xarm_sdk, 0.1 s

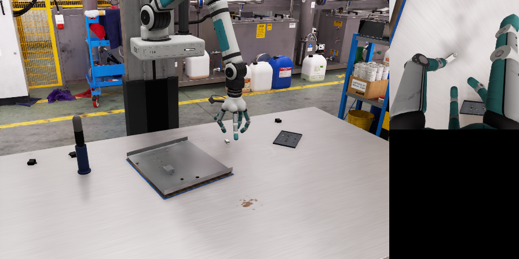R 532 188 66, 0 1 -100, 7 100 1, 62, tips 0 -39 146, 111 -36 131, 23 32 146, -23 31 146, -109 -35 132. Base. Camera 1702 -468 650, -85 35 -40, 38 93 0
arm.set_servo_cartesian([531.6, 188.1, 65.8, 179.7, 0.0, 175.7])
arm.set_gripper_position(332)
arm.move_thumb(0.0, -39.0, 146.0)
arm.move_index(110.6, -35.9, 131.3)
arm.move_middle(22.7, 31.6, 146.2)
arm.move_ring(-22.8, 31.2, 146.1)
arm.move_little(-109.3, -35.4, 132.4)
base.move(0.0, 0.0, 0.0)

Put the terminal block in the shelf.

arm.set_servo_cartesian([534.1, 178.2, 65.1, 179.7, 0.0, 175.7])
arm.set_gripper_position(50)
arm.move_thumb(0.0, -8.0, 131.3)
arm.move_index(106.3, -34.3, 134.6)
arm.move_middle(6.3, 8.5, 134.1)
arm.move_ring(-5.8, 8.1, 134.0)
arm.move_little(-106.7, -34.9, 134.5)
base.move(-0.2, 0.0, 0.0)
